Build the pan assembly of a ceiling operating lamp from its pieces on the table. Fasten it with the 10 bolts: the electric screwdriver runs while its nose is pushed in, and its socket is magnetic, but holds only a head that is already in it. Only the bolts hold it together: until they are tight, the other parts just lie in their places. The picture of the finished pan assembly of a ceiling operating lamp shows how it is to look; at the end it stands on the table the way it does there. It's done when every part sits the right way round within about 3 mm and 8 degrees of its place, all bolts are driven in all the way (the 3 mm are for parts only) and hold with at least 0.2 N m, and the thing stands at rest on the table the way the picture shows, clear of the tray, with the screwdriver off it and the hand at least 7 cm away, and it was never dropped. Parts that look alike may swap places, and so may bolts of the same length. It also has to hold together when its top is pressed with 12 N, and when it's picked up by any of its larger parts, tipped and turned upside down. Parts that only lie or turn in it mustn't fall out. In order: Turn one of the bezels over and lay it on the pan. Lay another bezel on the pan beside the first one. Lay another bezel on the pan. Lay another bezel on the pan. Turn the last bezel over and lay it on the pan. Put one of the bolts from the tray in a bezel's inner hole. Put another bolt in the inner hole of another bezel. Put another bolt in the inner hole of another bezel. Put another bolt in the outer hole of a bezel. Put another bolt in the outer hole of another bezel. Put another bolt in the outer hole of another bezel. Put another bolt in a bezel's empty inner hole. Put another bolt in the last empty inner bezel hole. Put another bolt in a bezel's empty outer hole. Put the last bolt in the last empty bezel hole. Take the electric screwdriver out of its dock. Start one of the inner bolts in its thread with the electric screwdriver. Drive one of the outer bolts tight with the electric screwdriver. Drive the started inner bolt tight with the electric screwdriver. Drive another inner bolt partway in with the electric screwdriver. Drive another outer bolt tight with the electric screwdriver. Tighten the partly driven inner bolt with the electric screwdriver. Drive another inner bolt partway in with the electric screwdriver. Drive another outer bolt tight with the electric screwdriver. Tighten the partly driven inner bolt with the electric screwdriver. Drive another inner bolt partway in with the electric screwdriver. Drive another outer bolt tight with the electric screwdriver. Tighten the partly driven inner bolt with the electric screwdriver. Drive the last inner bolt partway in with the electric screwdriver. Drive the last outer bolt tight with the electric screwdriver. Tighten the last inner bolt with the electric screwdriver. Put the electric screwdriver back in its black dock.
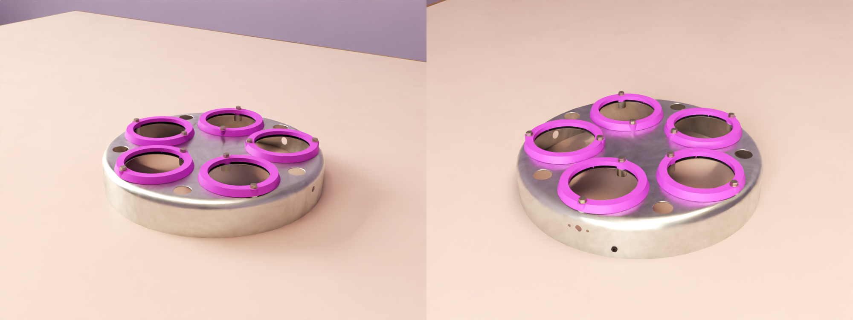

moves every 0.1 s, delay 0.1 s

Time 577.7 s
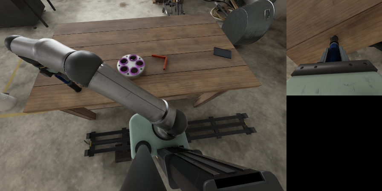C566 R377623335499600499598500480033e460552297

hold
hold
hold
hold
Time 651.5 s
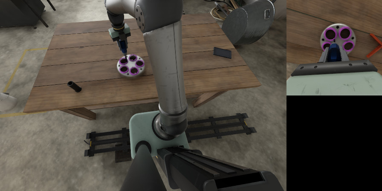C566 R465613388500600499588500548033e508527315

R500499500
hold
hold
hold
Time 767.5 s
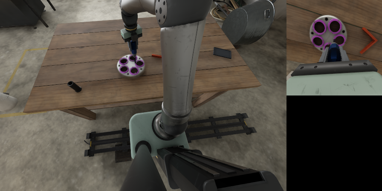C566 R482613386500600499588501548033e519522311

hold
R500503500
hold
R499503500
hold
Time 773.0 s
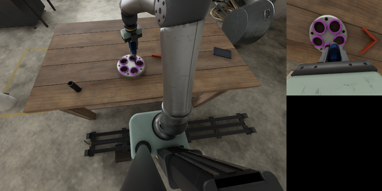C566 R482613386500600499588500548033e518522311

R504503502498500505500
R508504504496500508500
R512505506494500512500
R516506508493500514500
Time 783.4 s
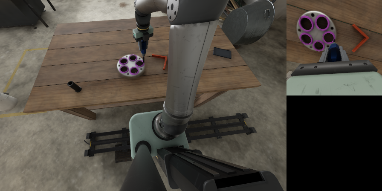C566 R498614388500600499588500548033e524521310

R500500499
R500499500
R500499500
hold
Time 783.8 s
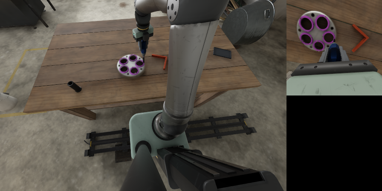C566 R498613388500600499588500548033e524521309

hold
hold
hold
hold
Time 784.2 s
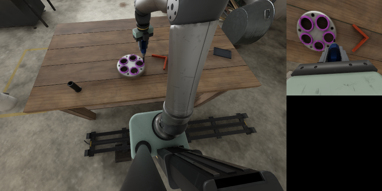C566 R498613388500600499588500548033e524521310

hold
R500502500
R500505500
R500508500
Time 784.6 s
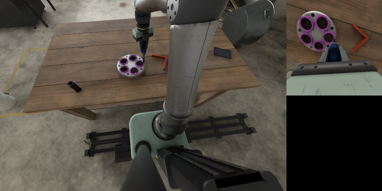C566 R498613388500600499588500548033e524521310

R500509499
R500508499
hold
R500509500
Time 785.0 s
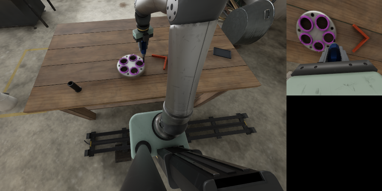C566 R498614388500600499588500548033e524521310

hold
hold
hold
R500509500
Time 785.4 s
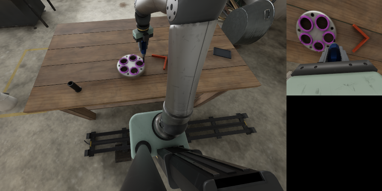C566 R498614388500600499588500548033e524521310

hold
hold
R500509499
hold
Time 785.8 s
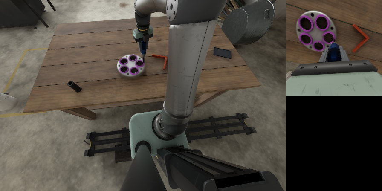C566 R498615388500600499588500548033e524521311

hold
R500509500
hold
R500510500
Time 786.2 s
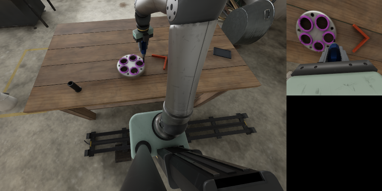C566 R498615388500600499588500548033e524521311

hold
R500509499
hold
hold
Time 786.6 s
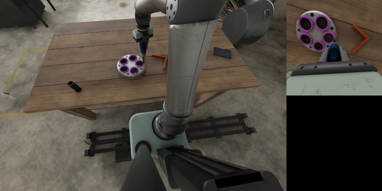C566 R498615388500600499587500549033e524521310

R500509500
hold
hold
hold
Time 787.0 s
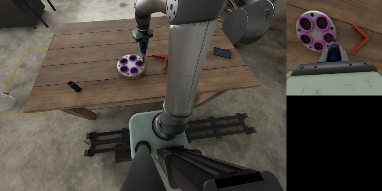C566 R498615388500600499588500548033e524521311

hold
R500510499
hold
hold
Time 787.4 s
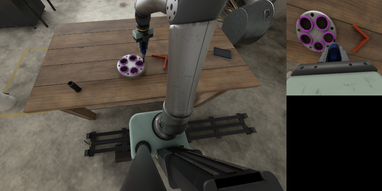C566 R498615388500600499588500548033e524521311

hold
hold
hold
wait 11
R498508498501500498500
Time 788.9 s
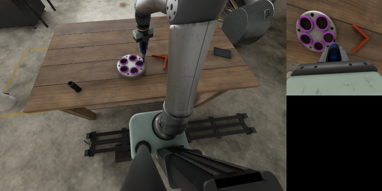C566 R498615388500600499588500548033e524521310

R495506497502500495500
R490505495504500491500
R486505493506500488500
R485506491507500487500
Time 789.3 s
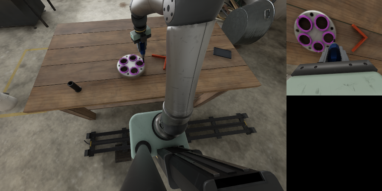C566 R496615387509600503587491548033e521521308

R485507492506500487500
R486508491506500488500
R486508491506500488500
R487509493506500489500
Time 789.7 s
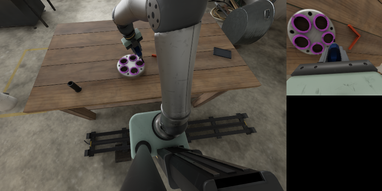C566 R489617383531594515582466545033e514521306

R488509495504500490500
R491507496503500493500
R494503496502500497500
R494497496
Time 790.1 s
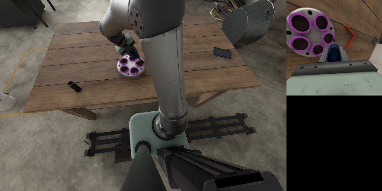C566 R484620381547585523575448541033e506523306

R494491497498500504500
R496486503495500508500
R497485508493500513500
R498486511491500517500
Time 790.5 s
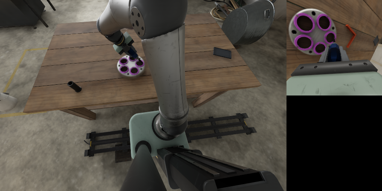C566 R482616380542589520578454543033e508522305

R499487511491500519500
R500490512491500519500
R500492511491500518500
R501496508492500514500
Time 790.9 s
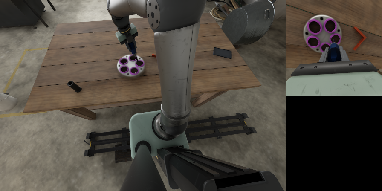C566 R481610385515599507586483547033e515521308

R500499505495500509500
R500501502498500505500
hold
R501500500
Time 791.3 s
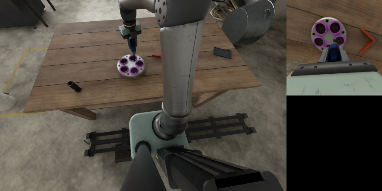C566 R481609387500600499588501548033e519522311

hold
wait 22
R501501498
R502502497
R503502496
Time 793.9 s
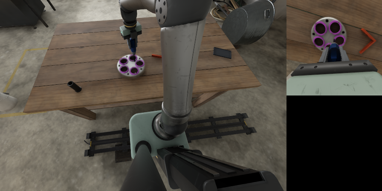C566 R482610387500600499588501548033e519522311

R503503496
R501504498
R500503500
R500503500
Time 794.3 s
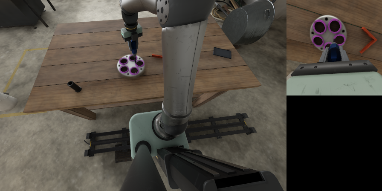C566 R482612385500600499588501548033e519522310

hold
R500501500
hold
hold
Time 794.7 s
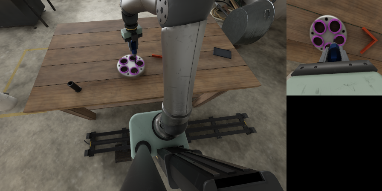C566 R482612386500600499588501548033e519522310

hold
hold
hold
hold
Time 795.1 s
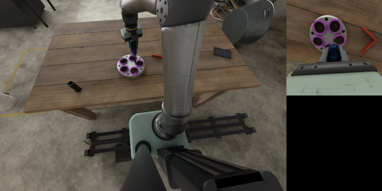C566 R482612386500600499588501548033e519522311

hold
hold
hold
R501501500
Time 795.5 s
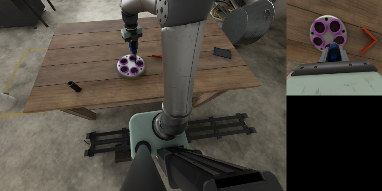C566 R482612386500600499588501548033e519522310

hold
hold
hold
hold
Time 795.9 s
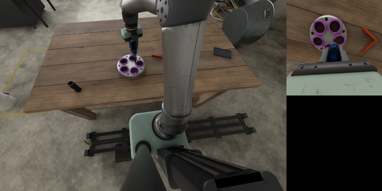C566 R483612386499600499588501548033e519522310

hold
hold
R500503500
R500505500
R500506500
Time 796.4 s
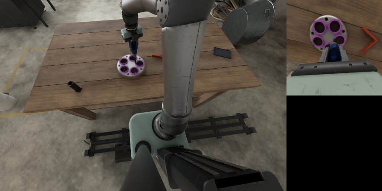C566 R482613386499600499588501548033e519522311

R501506500
R501506500
R501505500
R500506500499500499500
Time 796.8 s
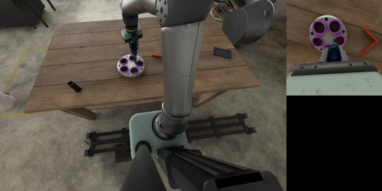C566 R483614386499600500588501548033e519522311

R500506500
hold
R501507499
hold
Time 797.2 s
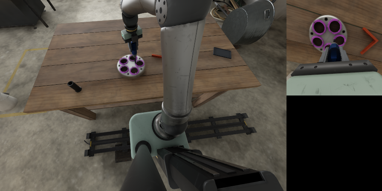C566 R482614386500600499588501548033e519522311

hold
R501508500
hold
R500507500
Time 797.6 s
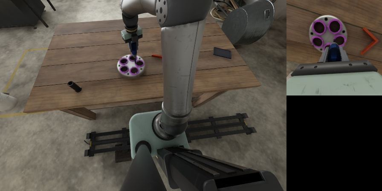C566 R482614386499600499588501548033e519522311

hold
hold
R501507499
R501508499
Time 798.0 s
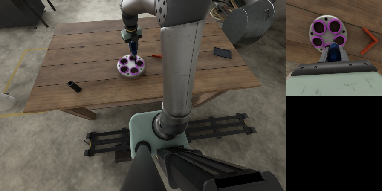C566 R482614386500600499588501548033e519523312

hold
hold
hold
hold
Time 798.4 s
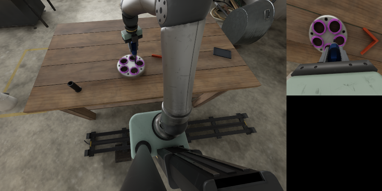C566 R482614386499600499588501548033e519522311

hold
hold
R501508500
hold
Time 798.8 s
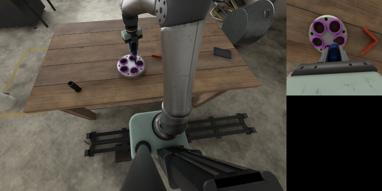C566 R482615386499600499588501548033e519522311

hold
hold
hold
hold
